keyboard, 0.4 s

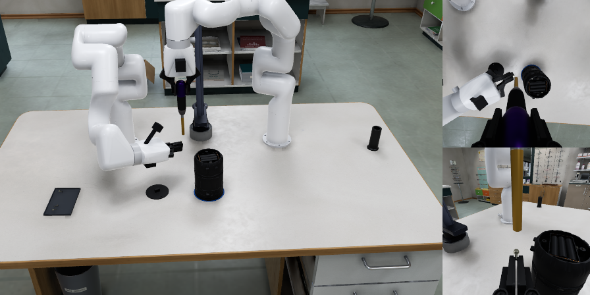R -160 936 1402, 82 18 55, 56 0 -83, 2. L -133 709 1421, 0 100 0, 99 0 15, 35. Camera 1119, 0 56 83, 100 0 0

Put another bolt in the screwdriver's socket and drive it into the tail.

R> d5 r1 w4 x2 L> x35
